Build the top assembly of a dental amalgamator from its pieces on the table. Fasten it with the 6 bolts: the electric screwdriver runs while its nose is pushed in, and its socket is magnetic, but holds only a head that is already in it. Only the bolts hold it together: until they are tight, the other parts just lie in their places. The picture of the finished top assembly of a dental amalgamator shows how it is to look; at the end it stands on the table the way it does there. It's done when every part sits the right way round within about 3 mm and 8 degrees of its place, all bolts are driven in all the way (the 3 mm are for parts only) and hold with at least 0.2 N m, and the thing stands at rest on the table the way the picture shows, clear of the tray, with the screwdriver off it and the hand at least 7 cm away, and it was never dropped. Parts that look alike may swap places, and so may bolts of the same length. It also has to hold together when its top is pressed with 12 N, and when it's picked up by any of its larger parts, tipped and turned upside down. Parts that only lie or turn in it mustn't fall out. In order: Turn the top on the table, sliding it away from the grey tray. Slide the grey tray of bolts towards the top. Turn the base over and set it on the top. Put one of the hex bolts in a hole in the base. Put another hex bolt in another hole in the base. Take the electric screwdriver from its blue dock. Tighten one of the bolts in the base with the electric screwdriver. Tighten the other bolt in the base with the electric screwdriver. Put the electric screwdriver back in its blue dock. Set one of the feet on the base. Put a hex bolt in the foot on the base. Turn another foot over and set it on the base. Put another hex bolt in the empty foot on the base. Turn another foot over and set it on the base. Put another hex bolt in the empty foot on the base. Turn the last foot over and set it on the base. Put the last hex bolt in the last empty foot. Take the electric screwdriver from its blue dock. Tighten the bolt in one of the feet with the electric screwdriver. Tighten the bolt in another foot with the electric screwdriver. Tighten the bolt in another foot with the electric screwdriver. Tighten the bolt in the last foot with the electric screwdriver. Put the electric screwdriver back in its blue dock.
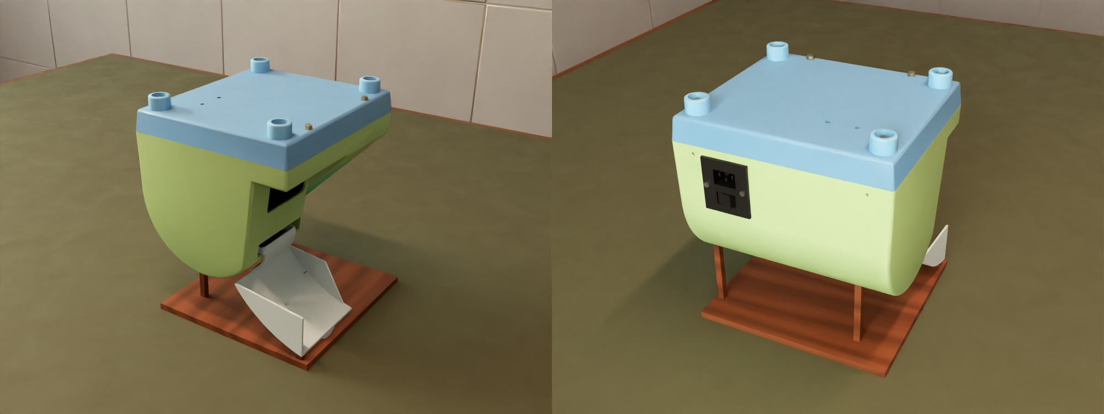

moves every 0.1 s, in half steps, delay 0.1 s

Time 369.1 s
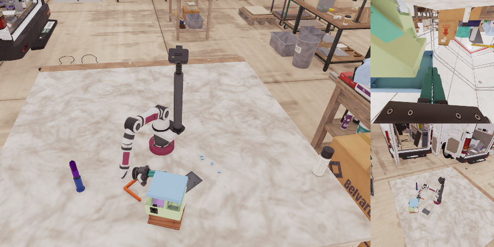C538 R486767485592470476521487597001

hold
hold
hold
hold
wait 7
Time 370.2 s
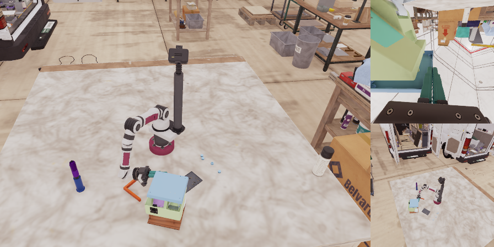C538 R486768485593471476521487597001

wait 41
R498506501
R498514501
R498520501
R499522503
R499520503
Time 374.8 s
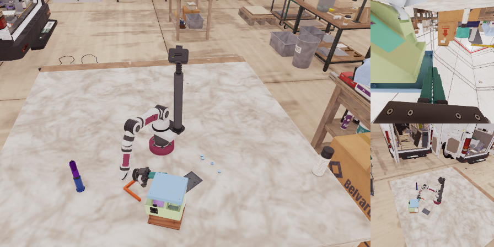C538 R486771485593470476521487597001

R500516500
R500510500
R500506500
R500506500
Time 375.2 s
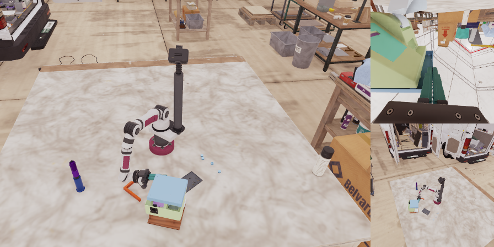C538 R486774486592470476521487597001

R500506500
hold
R500502500499500498514
R500500500500500500508
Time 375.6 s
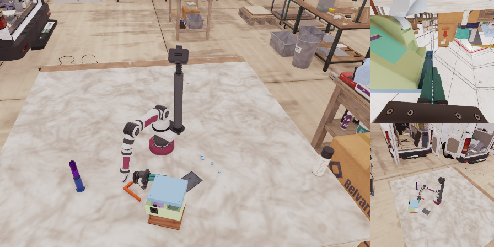C538 R486775486592470476521487597001

hold
hold
hold
R500504500
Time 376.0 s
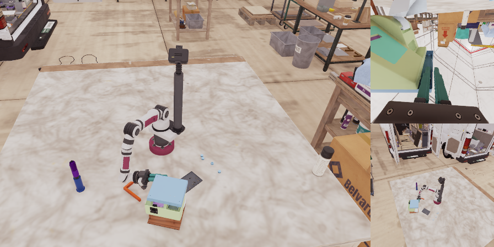C538 R486775486592470476521487597009

R501510502
R501514502
R499516503
R499516503
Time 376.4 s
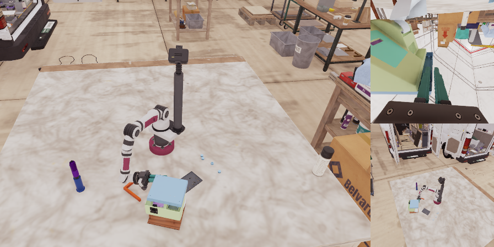C538 R486778486592470476521487597009

R500512500
R500508500
hold
hold
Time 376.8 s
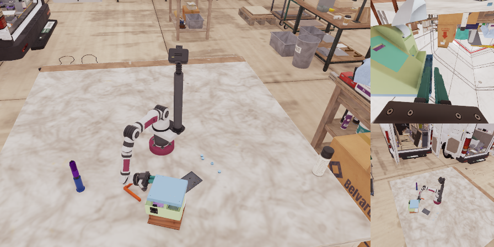C538 R486780486592470476521487597009

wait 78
R499500503
R491500515
R483498530
R475494538
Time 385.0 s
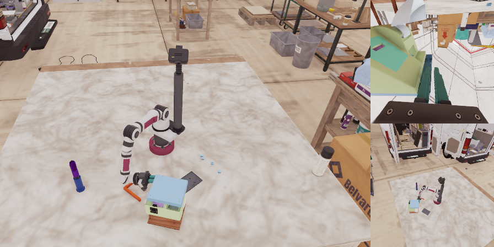C538 R485780487592470476521487597009

R470488540500504500500
R459484530503514501500
R449480514508524503500
R448480502509532505500
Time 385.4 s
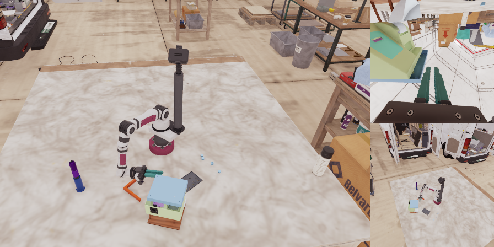C538 R478778495591471470527486595009

R452482496509534505500
R456488491511532506500
R460492490513532509500
R463494486514532511500
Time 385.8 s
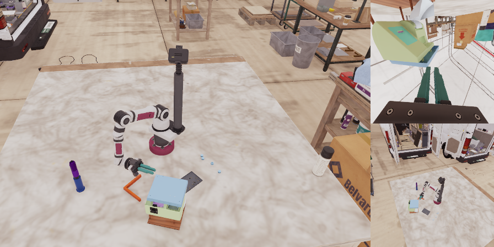C538 R468774494582478447550481585009

R465498481514532511500
R468500477515530513500
R469502477517530514500
R470502474518528516500
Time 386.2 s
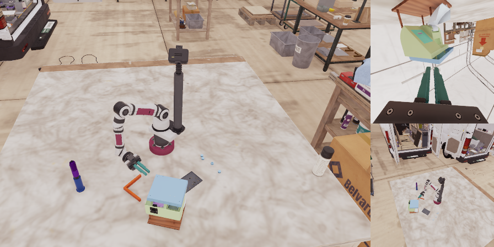C538 R460774491568492427570478568009

R473504470519526518504
R476504467521526517500
R479502463521528517506
R481498463519528518500
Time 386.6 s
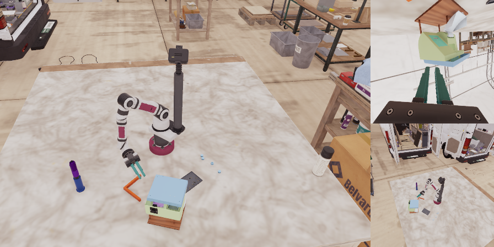C538 R454775484552511415584479549013

R482494462519526518506
R487490462519526518500
R491484462519528518506
R496478467520528515500
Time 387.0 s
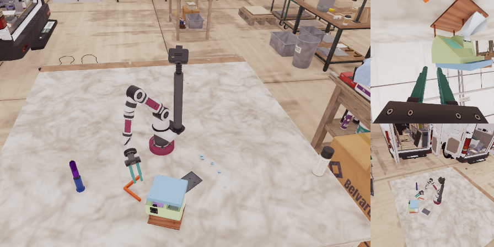C538 R450774476532529410595485529024

R496474471520528515507
R499476478519526513500
R502480486520524511507
R505484491522520510500
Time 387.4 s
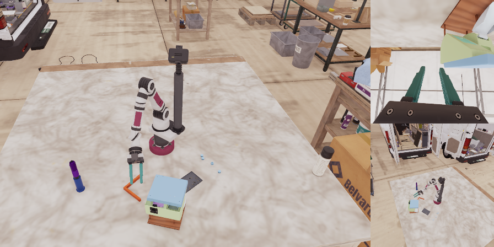C538 R449769470510545411599493508037

R510486498524516509507
R518488505527514505500
R526490512528512505507
R533492520528510503500
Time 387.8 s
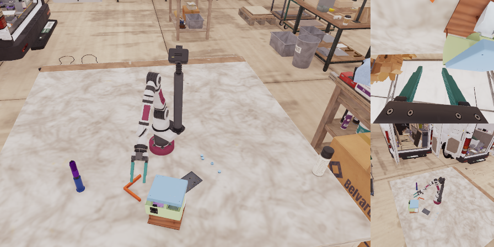C538 R452766469496560420600499494051

R540494526529508500508
R551496534531506497500
R561498542533506496508
R569500550534506493500
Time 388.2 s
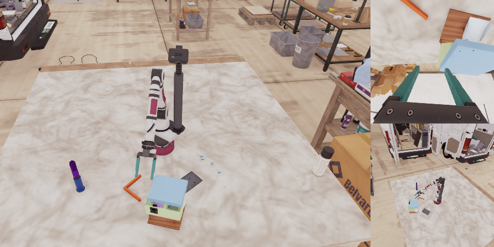C538 R460764475490576435599502487066

R566502553536506492506
R564506548538504491500
R561508542538504491500
R559514532538504491500
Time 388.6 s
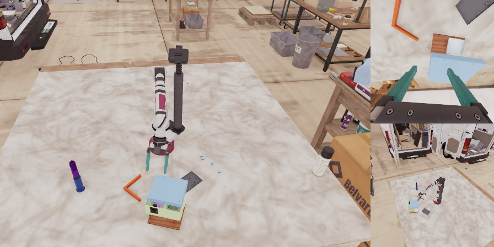C538 R474763486491590457599502483080

R556520521538504491500
R551526510536504492500
R548528504532504492500
R539530498525504493500
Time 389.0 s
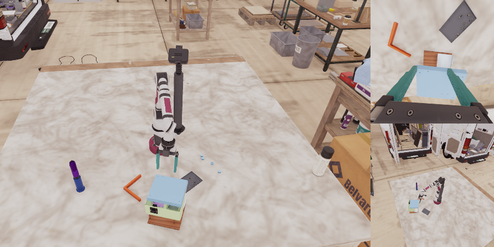C538 R487767491495598483598501480080

R530530493521502493500
R518526492513500494500
R507520490505500497500
R501512493
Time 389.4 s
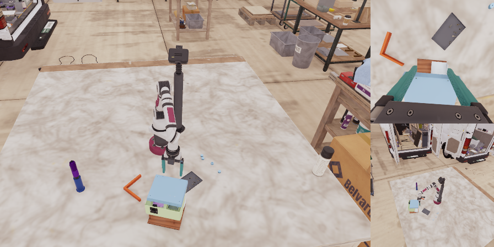C538 R493772490499600499598500479080

hold
hold
hold
hold
hold
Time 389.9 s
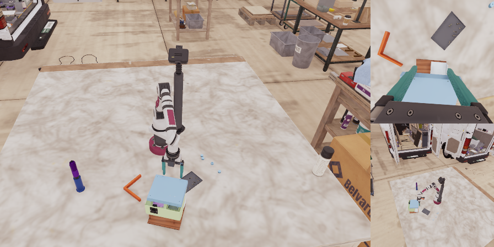C538 R494774489500600500598500479080

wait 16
R498502496
R498506492
R498508490
R496506486
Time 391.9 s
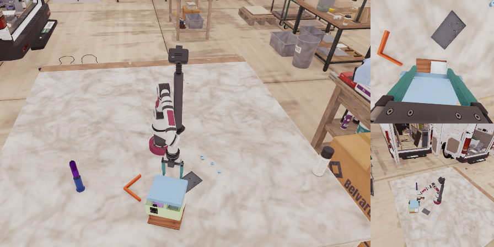C538 R493775488500600500598500479080

R495502485
R497500484
R497500484
R497500484
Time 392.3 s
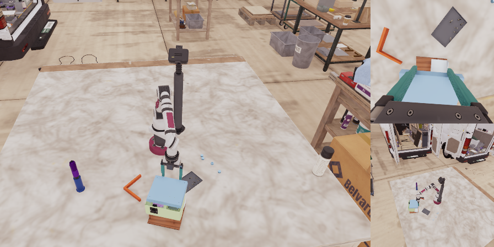C538 R492775485500600500598500479080

R497500484
R495502485
R496500486500498500500
R497500488
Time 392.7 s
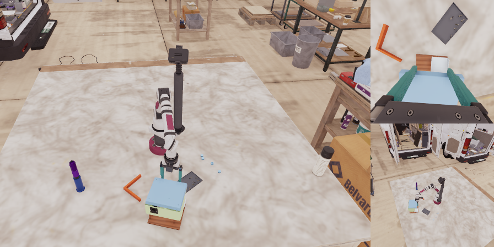C538 R492775482500600500598500479080

R498500492
R499500494
hold
hold
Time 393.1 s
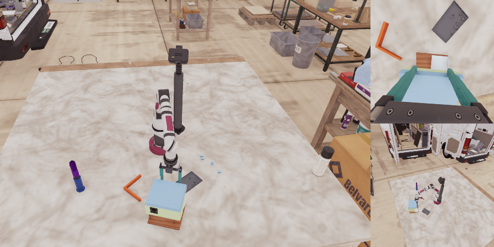C538 R491775480500600500598500479080

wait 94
R502500504
R505496520
R509494538500494500500
R516500545500482500500
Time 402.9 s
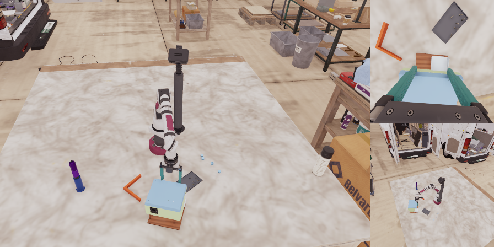C538 R492775482500600500598500480080

R521506541502472499500
R523514531502464499500
R523520520502462499500
R522526519503462501500
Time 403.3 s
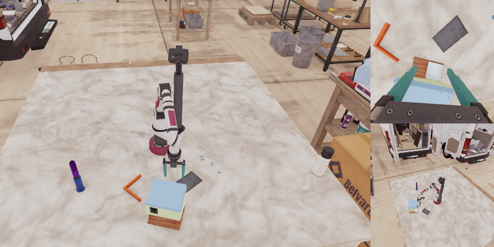C538 R496776490500600499600500499080

R523530520503464501487
R524530520502464499500
R524530520500462500477
R525530521500462500500
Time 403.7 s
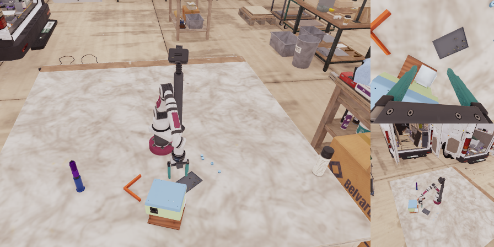C538 R501782494500600501596500526079

R525530521502464499483
R523532522501464497500
R521532521499462498490
R522532519500462500500
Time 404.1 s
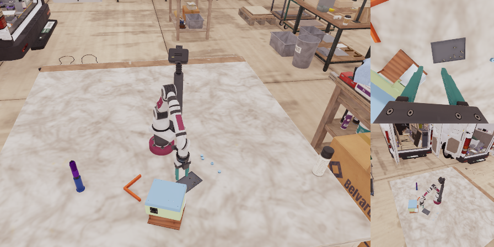C538 R506789499500600501585499552047

R524532518500462500489
R524532520499464498500
R523532522501464497490
R523534522502462499500
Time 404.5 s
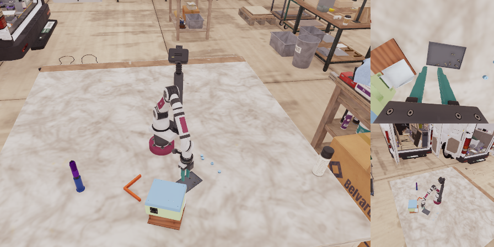C538 R511796503500600501567499574026

R521534521500462500497
R520530519499464498500
R519526518499464498500
R516528517499466498500
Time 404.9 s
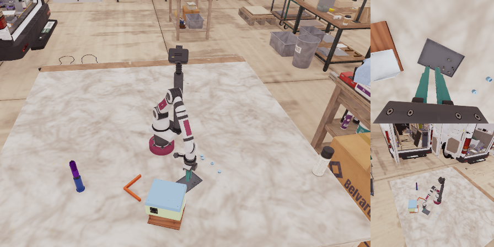C538 R516804507500600501544499590014

R515528513499470498500
R511528510500476500500
R509530509500480500500
R507526506499488498500
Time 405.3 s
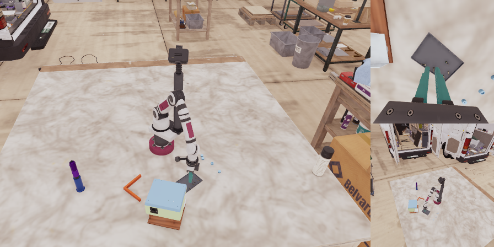C538 R519810510500600501522499598014

R503522503
R501512502500498500500
hold
hold
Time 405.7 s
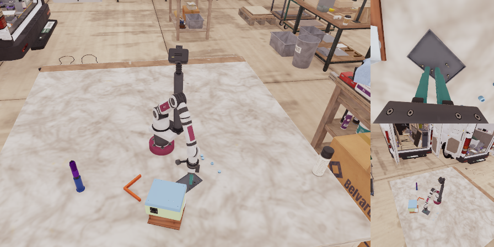C538 R520814511501600501516499599014

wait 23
R500500500500500500503
R500510500500502500500
R502522499500502500497
R500522500
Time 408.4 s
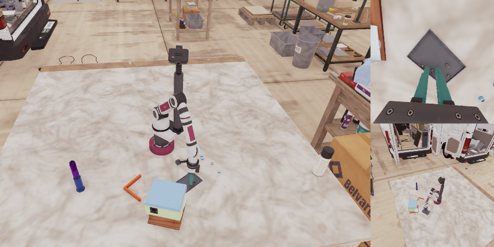C538 R520815511501600501516499599017

R500516500500500500493
R501512502
R503508501
hold
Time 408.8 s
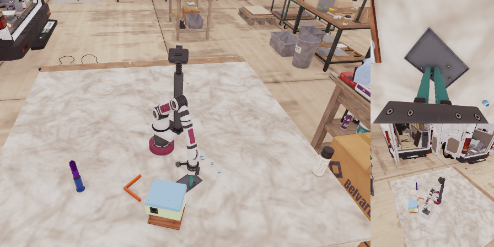C538 R520819511500600501517499599009

hold
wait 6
R500502500500500500491
hold
hold
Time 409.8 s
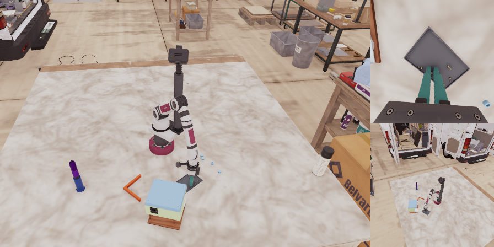C538 R520819511500600501517499599006

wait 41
R498490501
R496472500498498501500
R486454498494492507500
R469442494491484513500
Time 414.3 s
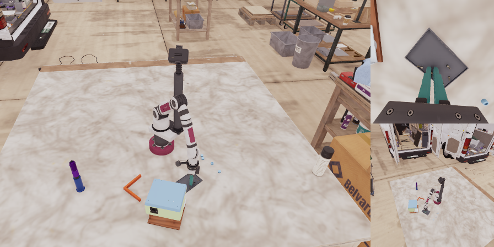C538 R520817511500600500516500599006

R455440494488478517500
R450444492485474520500
R447446489484474523500
R443446486482476524500
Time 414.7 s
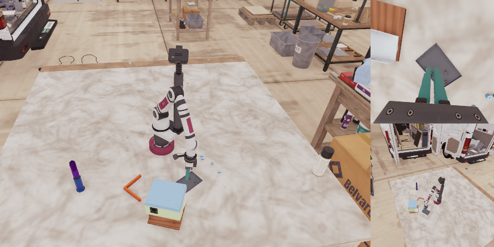C538 R511804510491599491501510600006

R442444485482476524500
R442442485483476525500
R443440486483478525500
R446440487484478527500
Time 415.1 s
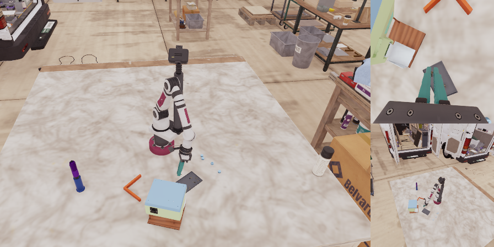C538 R499792507479595475480521596006

R448442488484478527500
R452444487484478527500
R454446486484478527500
R455450483484478527500
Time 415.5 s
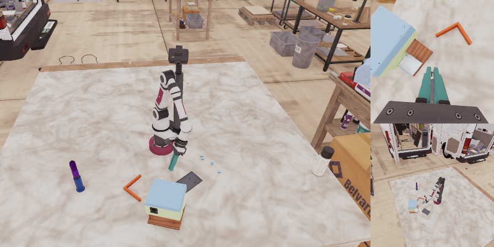C538 R488780504468586460460526588006

R456454476484480527500
R461456467482480528500
R462456456479480527500
R461460448479482527500
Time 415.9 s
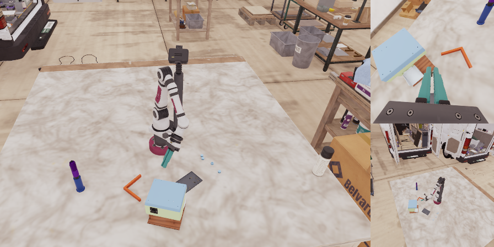C538 R479770499460573445442526577006

R463468442481482526500
R467476438483482530500
R478482442484486532500
R491486451485488533500
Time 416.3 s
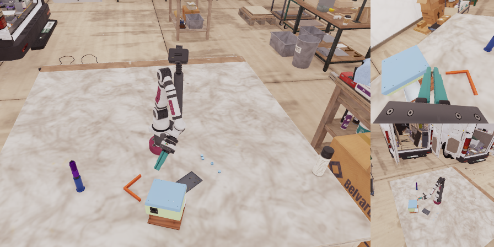C538 R471763487456557431427522565006

R504488461485490533500
R514488469485492533500
R523490478484494532500
R529494487484494527500
